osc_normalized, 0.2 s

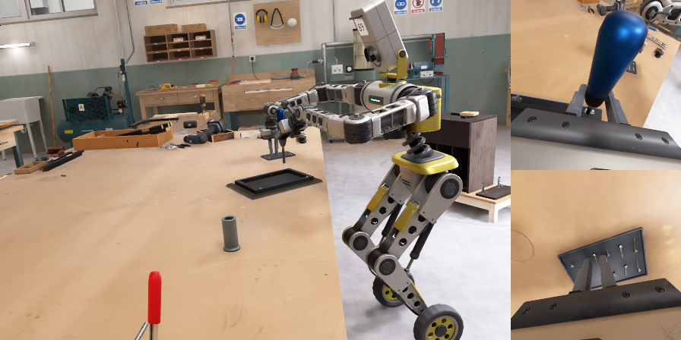R 413 -488 20, 0 0 -100, -100 -7 0, 16. L 459 -139 168, 23 -82 -52, -96 -27 0, 34. Base. Camera 937 1622 521, -19 -95 -26, -97 22 -8

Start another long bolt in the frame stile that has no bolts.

[0.001, -0.001, -0.024, 0.000, 0.000, 0.000, 0.69, -0.006, 0.000, -0.021, 0.000, 0.000, 0.000, 0.56, 0.000, 0.000, 0.000]
